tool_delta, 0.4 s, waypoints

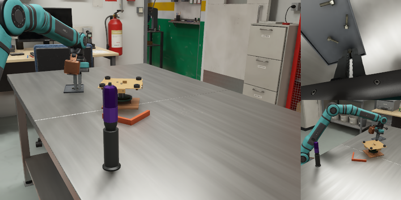R -354 374 1428, 2 98 -20, 100 0 8, 8. Base. Camera 398, 1 29 96, 100 -2 0

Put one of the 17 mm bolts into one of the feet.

R500501492493500465492 B500499500
